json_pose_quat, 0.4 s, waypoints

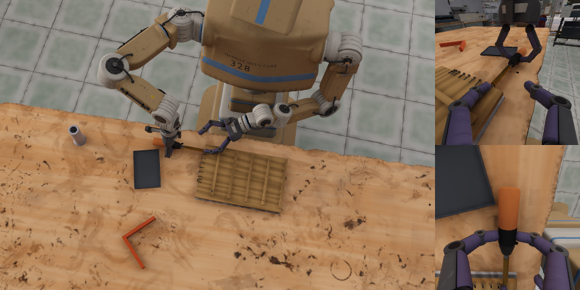R 346 -271 15, 0 1 -100, -100 3 0, 23, tips 0 -20 130, 0 20 130. L 316 -153 33, 43 -83 -35, -89 -45 0, 60, tips 0 38 146, 0 -38 147. Base. Camera 995 -35 1742, -37 -4 -93, -16 99 2
{"right": {"position": [0.346, -0.271, 0.015], "rotation": [0.003, -0.695, 0.719, 0.005], "gripper": 0.023, "thumb": [0.000, -0.020, 0.130], "index": [0.000, 0.020, 0.130]}, "left": {"position": [0.316, -0.153, 0.033], "rotation": [0.296, 0.700, -0.430, 0.487], "gripper": 0.060, "thumb": [0.000, 0.038, 0.146], "index": [0.000, -0.038, 0.147]}, "base": [0.000, 0.000, 0.000]}

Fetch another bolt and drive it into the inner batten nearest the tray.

{"right": {"position": [0.347, -0.269, 0.016], "gripper": 0.008, "thumb": [0.000, -0.006, 0.121], "index": [0.000, -0.002, 0.119]}, "left": {"position": [0.315, -0.153, 0.030], "rotation": [0.298, 0.703, -0.429, 0.482], "gripper": 0.057, "thumb": [0.000, 0.037, 0.146], "index": [0.000, -0.035, 0.146]}}
